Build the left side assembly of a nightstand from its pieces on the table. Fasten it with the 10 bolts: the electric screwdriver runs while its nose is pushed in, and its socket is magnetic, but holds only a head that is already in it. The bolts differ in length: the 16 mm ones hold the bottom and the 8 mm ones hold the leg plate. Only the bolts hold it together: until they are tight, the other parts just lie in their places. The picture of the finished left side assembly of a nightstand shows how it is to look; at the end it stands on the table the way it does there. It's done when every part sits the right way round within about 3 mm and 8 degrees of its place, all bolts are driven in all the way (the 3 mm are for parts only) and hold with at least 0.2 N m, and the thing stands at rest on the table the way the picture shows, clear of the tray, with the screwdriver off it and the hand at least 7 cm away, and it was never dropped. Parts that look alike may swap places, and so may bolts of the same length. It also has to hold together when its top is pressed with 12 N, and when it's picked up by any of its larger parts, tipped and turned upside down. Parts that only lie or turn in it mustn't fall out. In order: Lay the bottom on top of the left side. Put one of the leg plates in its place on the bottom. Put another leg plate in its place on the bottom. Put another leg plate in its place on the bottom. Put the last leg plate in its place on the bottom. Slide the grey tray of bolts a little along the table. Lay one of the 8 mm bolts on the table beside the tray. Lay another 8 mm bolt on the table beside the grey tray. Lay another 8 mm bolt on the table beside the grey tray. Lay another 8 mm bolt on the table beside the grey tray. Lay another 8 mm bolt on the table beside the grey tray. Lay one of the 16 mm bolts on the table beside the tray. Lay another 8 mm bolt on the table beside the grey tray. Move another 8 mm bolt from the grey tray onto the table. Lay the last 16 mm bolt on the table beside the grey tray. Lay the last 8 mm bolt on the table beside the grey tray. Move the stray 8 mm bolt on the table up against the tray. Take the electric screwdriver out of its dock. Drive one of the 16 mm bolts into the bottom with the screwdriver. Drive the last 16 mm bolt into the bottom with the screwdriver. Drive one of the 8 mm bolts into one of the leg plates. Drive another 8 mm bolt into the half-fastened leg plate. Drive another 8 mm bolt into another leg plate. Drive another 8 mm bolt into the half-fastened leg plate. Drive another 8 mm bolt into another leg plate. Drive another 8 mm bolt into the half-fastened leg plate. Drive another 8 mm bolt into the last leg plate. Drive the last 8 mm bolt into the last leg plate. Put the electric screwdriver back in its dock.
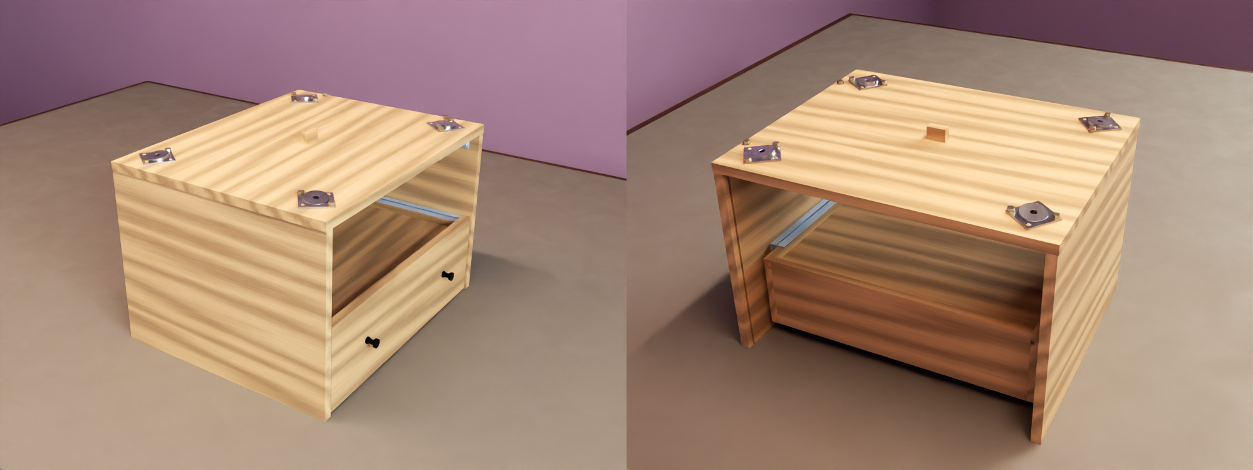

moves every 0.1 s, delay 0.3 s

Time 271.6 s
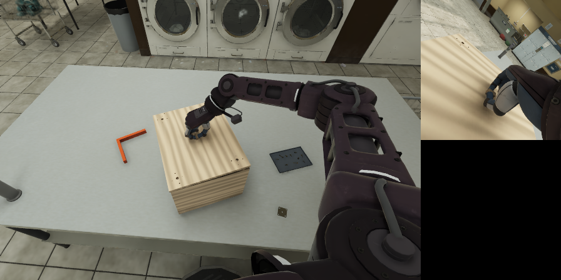C551 R488622351490599496404489473000t515532590i516543593m505538553r491536547l482536543e564564323 E474551

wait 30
R500499499
R500501499500499500500
R499502499
R499502499
R500502499
R500502499
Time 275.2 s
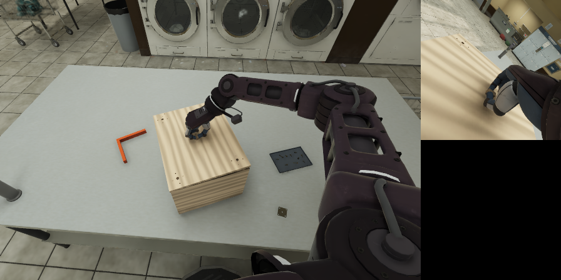C551 R488622352490599496404489473000t515532590i516543593m505538553r491536547l482536543e564564323 E474551

R500503499
R500498498
hold
R499498499
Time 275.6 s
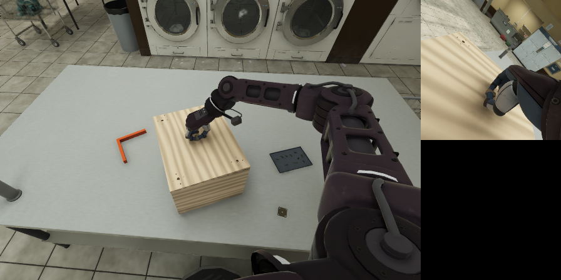C551 R488624352490599496405489472000t515532590i516543593m505538553r491536547l482536543e563565323 E474551

hold
hold
hold
hold
